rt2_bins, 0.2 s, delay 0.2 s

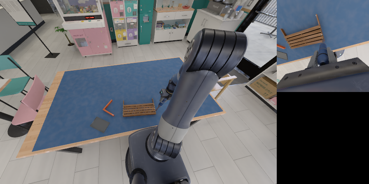R 346 -131 214, 2 18 -98, -11 -98 -18, 30. Base. Camera 13 138 835, 59 -12 -80, -20 -98 0

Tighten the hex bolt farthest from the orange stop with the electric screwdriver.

0 128 135 128 118 129 127 255 128 128 128
